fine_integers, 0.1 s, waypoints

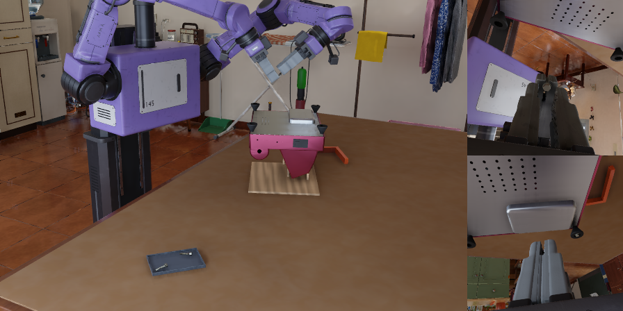R 426 167 310, 41 41 -82, -71 71 0, 3. L 446 187 334, -53 -53 -66, 70 -71 0, 17. Base. Camera 1325 -1069 587, -61 72 -33, 76 65 1
42555,16658,30964,-9825,23636,3088,256,44574,18699,33407,24149,9948,-10910,1700,0,0,0

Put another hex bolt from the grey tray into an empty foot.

42541,16662,30908,-9807,23676,3054,0,44270,18439,33007,24135,9963,-10890,1700,5,-1,5
